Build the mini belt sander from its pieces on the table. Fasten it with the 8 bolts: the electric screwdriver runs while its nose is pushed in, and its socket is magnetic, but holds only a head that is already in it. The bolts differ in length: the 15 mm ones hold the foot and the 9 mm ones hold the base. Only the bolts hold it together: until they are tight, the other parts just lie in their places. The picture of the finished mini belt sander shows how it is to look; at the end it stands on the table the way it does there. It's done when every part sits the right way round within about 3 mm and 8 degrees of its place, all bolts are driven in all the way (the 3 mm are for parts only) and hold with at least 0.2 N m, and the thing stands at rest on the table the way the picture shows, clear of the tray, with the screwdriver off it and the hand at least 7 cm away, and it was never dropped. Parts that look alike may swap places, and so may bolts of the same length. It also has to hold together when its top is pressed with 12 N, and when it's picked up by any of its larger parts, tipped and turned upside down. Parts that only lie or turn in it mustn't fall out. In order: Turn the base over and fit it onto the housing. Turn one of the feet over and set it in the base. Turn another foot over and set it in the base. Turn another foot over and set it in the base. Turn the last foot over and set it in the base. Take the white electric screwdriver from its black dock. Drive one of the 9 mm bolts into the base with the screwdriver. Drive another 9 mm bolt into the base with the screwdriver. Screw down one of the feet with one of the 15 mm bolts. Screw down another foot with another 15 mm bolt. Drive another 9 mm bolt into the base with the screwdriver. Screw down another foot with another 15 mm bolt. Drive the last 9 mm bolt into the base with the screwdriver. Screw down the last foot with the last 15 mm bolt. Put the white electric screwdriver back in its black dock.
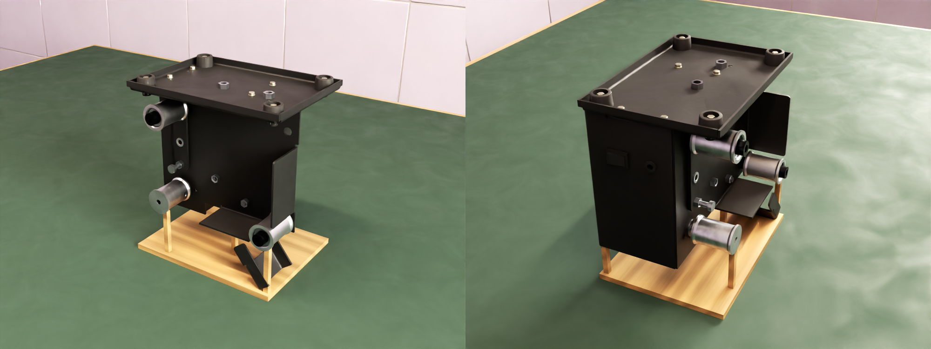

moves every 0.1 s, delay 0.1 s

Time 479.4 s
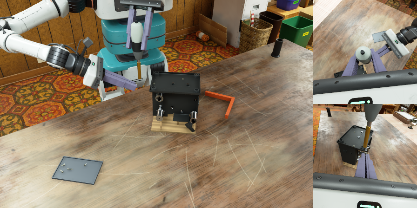C538 R487646460587548510511500401002e365612495 L488608457485582445404501528037e567571522

L497501500
R500499500 L499500501500501500500
hold
hold
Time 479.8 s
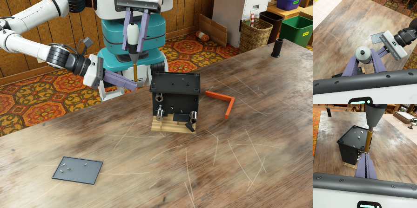C538 R487646460587548510512500401002e365612495 L486609456483582444404500529037e565571521

L501499500
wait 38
L499501501
L499503501
L500503500
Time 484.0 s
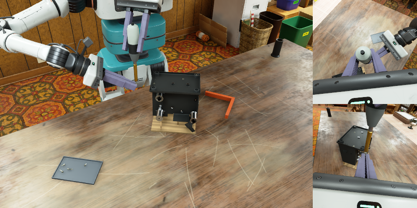C538 R487646460587548510512500401002e365612495 L486610456483582445404500529037e565572521

L501502500
hold
L500500501
L500500501
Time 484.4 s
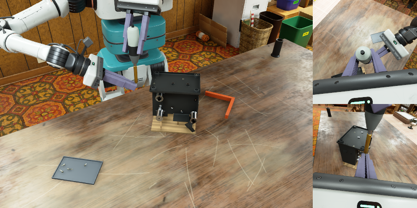C538 R487646460587548510512500401002e365612495 L486611456483582445404500529037e566572521

L500500500
L500500500
L500501500
hold
